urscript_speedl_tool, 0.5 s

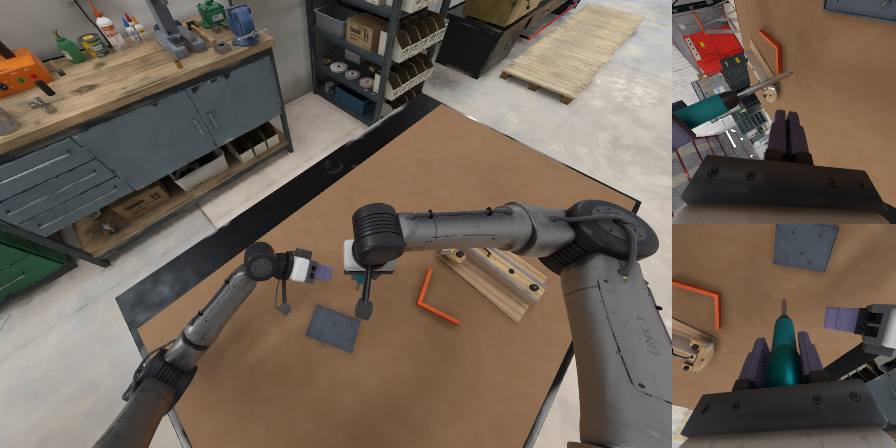R 62 482 162, -1 100 0, -100 -1 -1, 35. L -27 585 188, 86 51 -1, -46 78 43, 3. Base. Head 0 60. Camera 764, 0 87 50, 100 0 0

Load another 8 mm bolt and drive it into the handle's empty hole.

speedl(in_tool([0.000, 0.000, 0.000, 0.00, 0.00, 0.00]), a=5) # right
rq_move(255) # right
speedl(in_tool([0.031, 0.033, 0.059, 0.23, -0.02, -1.17]), a=5) # left
rq_move(238) # left
set_base([0.000, 0.000, 0.000])
set_head([0.00, 0.00])
